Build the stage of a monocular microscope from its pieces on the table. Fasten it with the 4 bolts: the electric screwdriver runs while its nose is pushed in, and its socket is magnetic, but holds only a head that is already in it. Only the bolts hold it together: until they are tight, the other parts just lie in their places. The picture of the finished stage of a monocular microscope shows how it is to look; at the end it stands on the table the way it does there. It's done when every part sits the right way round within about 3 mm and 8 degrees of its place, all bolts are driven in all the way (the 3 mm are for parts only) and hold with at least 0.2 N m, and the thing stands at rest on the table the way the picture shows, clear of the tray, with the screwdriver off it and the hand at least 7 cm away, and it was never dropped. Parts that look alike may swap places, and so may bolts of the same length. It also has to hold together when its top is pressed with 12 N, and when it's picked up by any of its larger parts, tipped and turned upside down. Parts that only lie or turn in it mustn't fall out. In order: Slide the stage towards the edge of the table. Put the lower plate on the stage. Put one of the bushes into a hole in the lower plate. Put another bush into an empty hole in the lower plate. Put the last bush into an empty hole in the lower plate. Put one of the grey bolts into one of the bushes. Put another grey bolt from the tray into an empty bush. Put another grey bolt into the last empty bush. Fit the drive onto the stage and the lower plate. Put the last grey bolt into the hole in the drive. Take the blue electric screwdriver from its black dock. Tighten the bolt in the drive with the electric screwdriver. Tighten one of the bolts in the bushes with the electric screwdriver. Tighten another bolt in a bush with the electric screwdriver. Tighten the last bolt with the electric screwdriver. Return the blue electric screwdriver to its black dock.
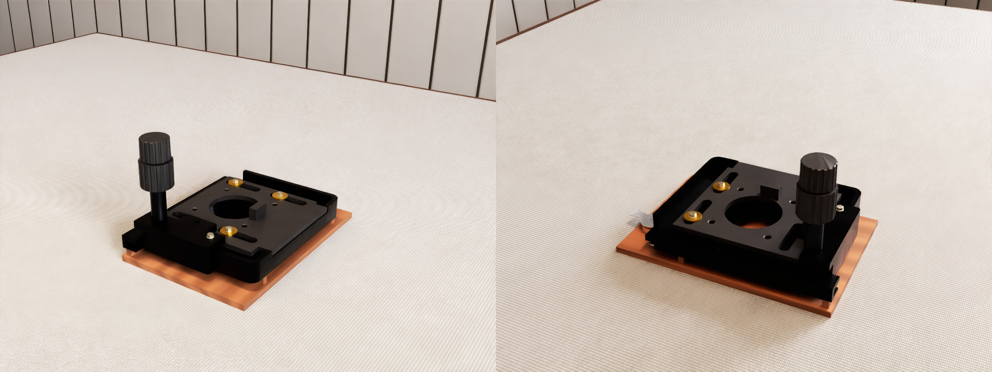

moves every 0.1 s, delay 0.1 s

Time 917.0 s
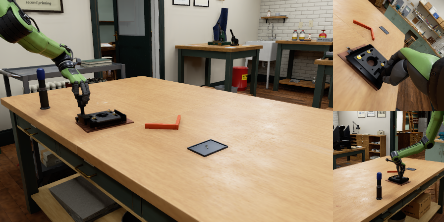C517 R414580528505599489573489433024t516528624i523567625m507568625r490543555e379505484

hold
hold
hold
hold
hold
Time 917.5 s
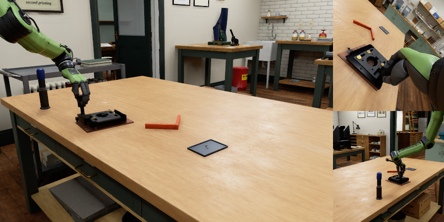C517 R414580528505599489573489433024t516528624i523567625m507568625r490543555e379505484

hold
hold
hold
hold
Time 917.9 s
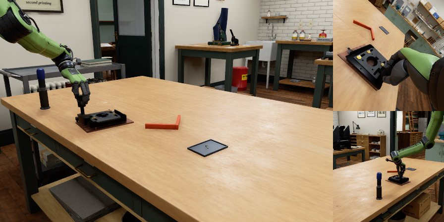C517 R414580528505599489573489433024t516528624i523567625m507568625r490543555e379505484

hold
hold
hold
Rt501513496
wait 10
Rt501512497m500493497
R500500500t500506499i499497500m500496499
Rt500499500i500501500m500501500
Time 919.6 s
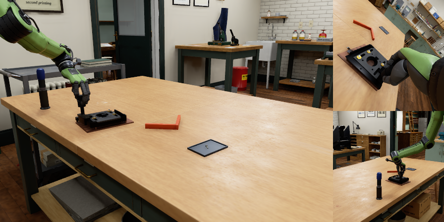C517 R414580528505599489573489433024t516528624i523567625m507568625r490543555e379505484

Rt500499500i500502500m500502500
Rt500497500i500503500m500503500
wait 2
Rt500498500i500501500r500499503
Rt499499500m500499500r500497506
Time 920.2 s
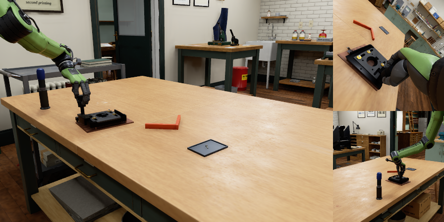C517 R414580528505599489573489433031t516525624i523570626m507572625r490543555e379505484

Rt499491500i500508500m500507500r500497507
Rr500498506
Rr500500505
Rr500500503
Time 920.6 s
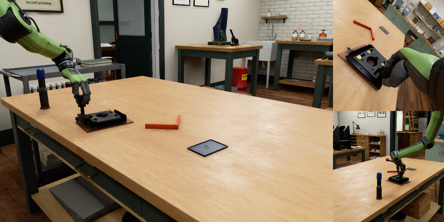C517 R414580528505599489573489433045t515517624i523577626m507578625r490540563e379505484

hold
hold
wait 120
R499498500
R499495500500499500500
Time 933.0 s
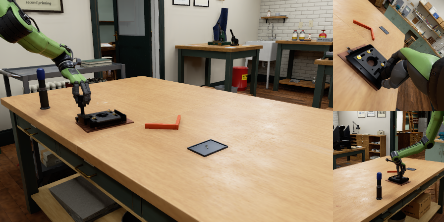C517 R414579528505599489573489433048t515516624i523578626m507579625r490540566e379505484

R500490500500498499500
R500485501500497499500
R500482500499496499500
R500481500499496499500
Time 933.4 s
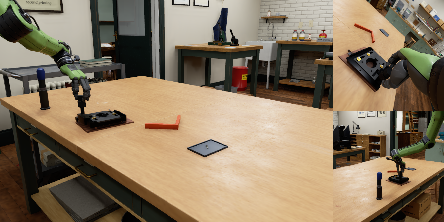C517 R414574528507599489576488436048t515516624i523578626m507579625r490540566e381504481

R500483500499496499500
R500487500499497499500
R500491500500498499500
R499494500
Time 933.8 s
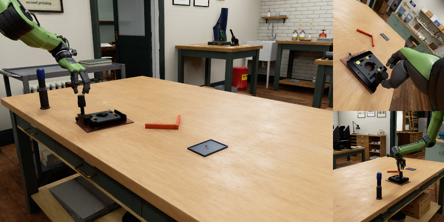C517 R414567528509599489579486440048t515516624i523578626m507579625r490540566e384502479

R499496500
hold
hold
hold
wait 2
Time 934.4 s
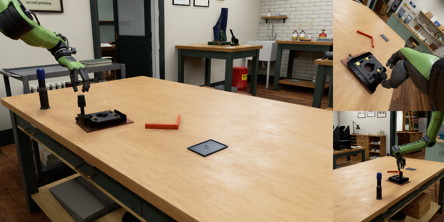C517 R414567528509599489579486440048t515516624i523578626m507578625r490540566e384502478

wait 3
Rt500499500i500501500m500499500
Rt500494501i499507501m499492497
Rt500484501i496516501m498477482
Rt500477500i495523499m499469464
Rt500479498i494517498m501477458
Rt500487498i495511497m501488472
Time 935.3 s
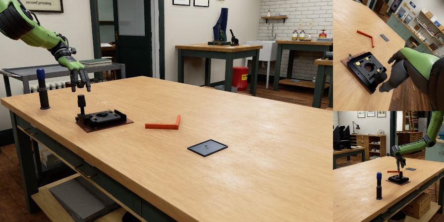C517 R414567528509599489579486440066t515493625i518601625m505547591r490540566e384502478

hold
Rm500498493
Rm500500495
hold
